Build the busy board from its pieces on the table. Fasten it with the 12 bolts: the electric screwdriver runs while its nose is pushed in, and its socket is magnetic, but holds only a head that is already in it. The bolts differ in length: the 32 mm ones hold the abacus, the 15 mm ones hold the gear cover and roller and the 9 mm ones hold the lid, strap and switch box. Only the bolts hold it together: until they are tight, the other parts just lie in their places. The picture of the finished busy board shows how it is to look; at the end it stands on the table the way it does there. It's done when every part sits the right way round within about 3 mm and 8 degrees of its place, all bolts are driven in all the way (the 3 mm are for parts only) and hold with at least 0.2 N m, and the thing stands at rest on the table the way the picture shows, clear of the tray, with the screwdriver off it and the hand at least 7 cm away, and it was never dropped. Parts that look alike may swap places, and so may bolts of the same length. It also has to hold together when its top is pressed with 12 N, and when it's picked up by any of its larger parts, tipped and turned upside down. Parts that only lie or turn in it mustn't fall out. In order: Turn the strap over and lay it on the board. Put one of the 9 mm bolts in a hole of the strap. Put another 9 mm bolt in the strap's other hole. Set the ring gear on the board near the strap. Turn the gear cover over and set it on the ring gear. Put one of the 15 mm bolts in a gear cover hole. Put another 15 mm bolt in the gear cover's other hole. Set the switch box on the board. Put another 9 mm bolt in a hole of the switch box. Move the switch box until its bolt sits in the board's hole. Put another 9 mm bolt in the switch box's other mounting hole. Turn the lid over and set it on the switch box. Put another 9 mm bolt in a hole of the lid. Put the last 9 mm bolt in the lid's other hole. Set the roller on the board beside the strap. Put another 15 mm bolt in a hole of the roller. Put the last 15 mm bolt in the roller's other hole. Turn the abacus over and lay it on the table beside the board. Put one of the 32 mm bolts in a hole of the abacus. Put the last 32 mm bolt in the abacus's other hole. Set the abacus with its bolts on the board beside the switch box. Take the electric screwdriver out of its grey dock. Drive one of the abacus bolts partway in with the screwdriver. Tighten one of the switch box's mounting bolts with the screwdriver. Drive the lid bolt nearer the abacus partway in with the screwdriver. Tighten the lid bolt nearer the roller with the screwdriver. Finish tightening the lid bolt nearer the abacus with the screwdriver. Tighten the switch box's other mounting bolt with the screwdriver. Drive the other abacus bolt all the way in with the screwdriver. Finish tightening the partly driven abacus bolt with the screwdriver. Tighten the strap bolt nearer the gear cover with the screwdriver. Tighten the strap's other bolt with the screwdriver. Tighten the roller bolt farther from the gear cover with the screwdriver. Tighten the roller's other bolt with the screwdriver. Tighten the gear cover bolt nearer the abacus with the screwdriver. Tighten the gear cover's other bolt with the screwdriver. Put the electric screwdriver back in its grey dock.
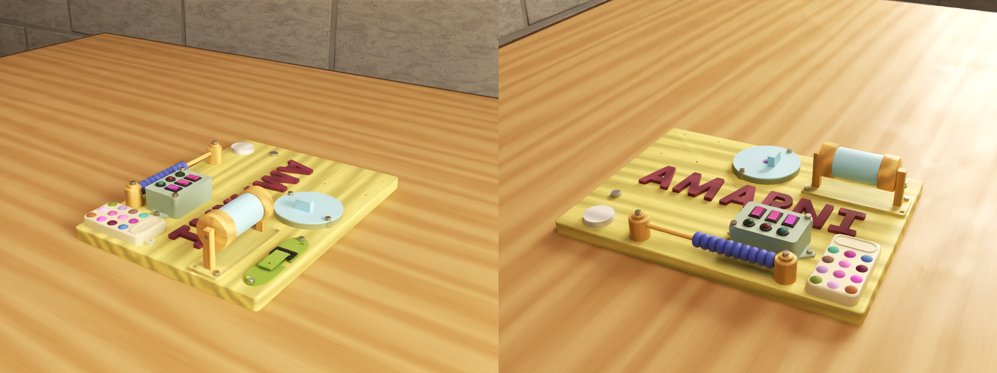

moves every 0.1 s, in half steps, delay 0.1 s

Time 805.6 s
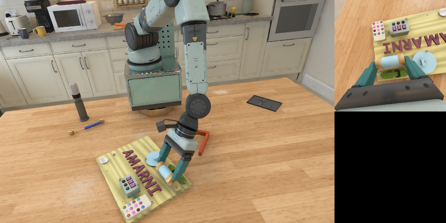C533 R491626364456585471446500584077e510503417

hold
hold
R501506497
hold
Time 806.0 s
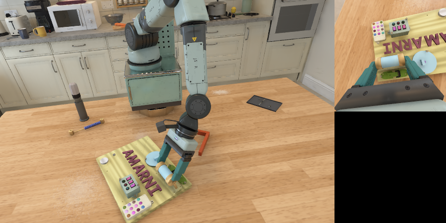C533 R491626364456585472446500584077e510503417

hold
hold
hold
hold
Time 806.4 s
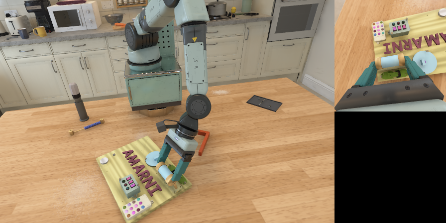C533 R491626364456585472446500584077e510503417

hold
hold
hold
hold
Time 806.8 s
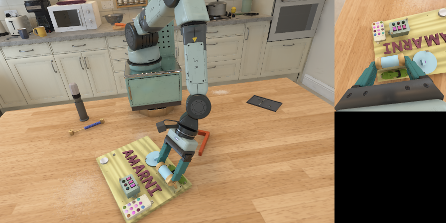C533 R491626364456585472446500584077e510503417

hold
hold
hold
hold
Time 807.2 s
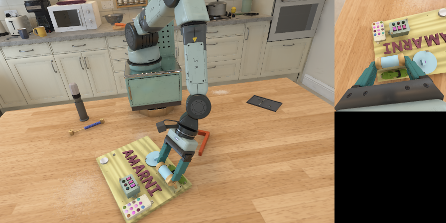C533 R491626364456585472446500584077e510503417

hold
hold
hold
hold
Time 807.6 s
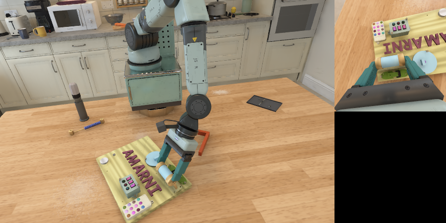C533 R491626364456585472446500584077e510503417

hold
hold
hold
hold
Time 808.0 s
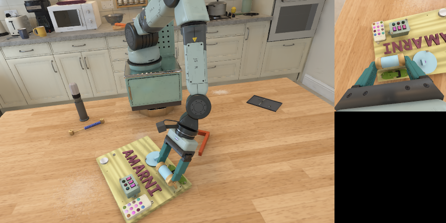C533 R491626364456585472446500584077e510503417

hold
hold
hold
hold
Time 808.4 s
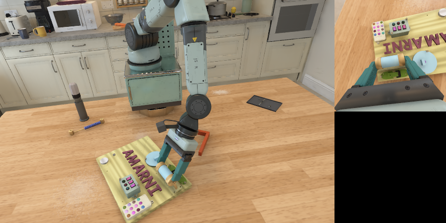C533 R491626364456585472446500584077e510503417

hold
hold
hold
hold
